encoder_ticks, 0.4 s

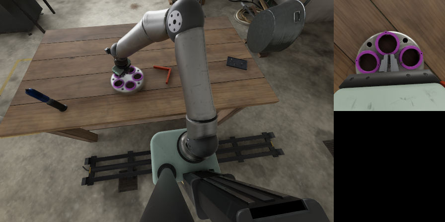R joints -5 43 40 98 -44 32 14, 546 362 54, 26 27 -93, 79 -61 5, 6. Torso joints 404. Base. Camera -9 142 632, 40 -5 -91, -13 -99 0
1987,2533,2508,3158,1553,2408,2211,6,404,0,0,2048

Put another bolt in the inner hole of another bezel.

1986,2534,2507,3159,1552,2407,2212,21,404,0,0,2048
